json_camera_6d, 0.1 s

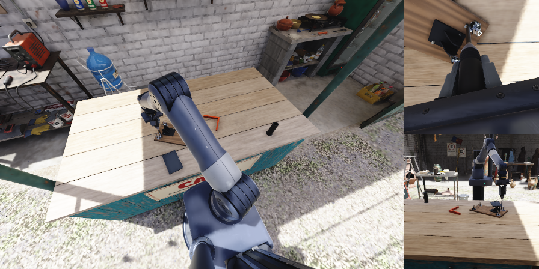R -299 -75 864, -12 42 90, -82 47 -33, 32. Base. Camera 1604, 0 -57 -82
{"arm": {"position": [-0.299, -0.075, 0.864], "rotation": [0.562, 0.775, -0.290, -0.818, 0.471, -0.330], "gripper": 0.032}, "base": [0.000, 0.000, 0.000]}

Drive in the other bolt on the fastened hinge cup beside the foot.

{"arm": {"position": [-0.299, -0.073, 0.865], "rotation": [0.562, 0.774, -0.290, -0.818, 0.471, -0.330], "gripper": 0.000}, "base": [0.000, 0.000, 0.000]}
